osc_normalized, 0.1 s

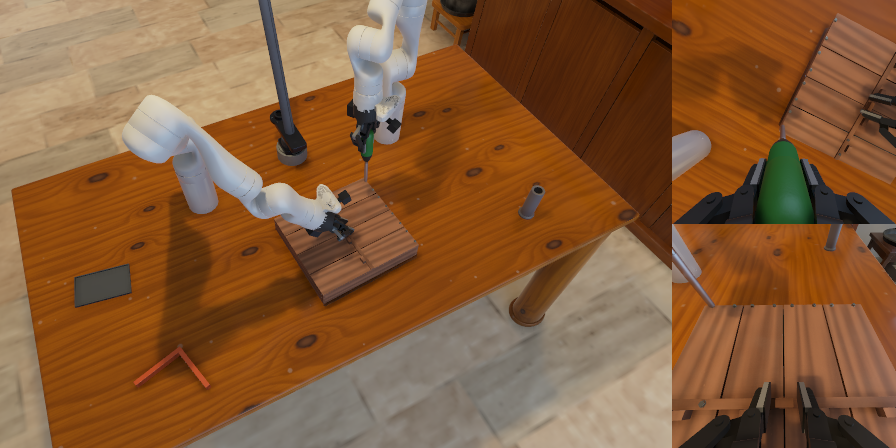R 391 -9 850, -3 64 -77, 100 5 0, 28. L 251 130 991, 1 3 -100, 50 -87 -2, 36. Camera 1078 -391 1966, -51 27 -82, 45 89 1

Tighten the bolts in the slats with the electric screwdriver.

[0.000, 0.000, 0.000, 0.000, 0.000, 0.000, 0.35, -0.007, 0.002, -0.032, 0.000, 0.000, 0.000, 1.00]
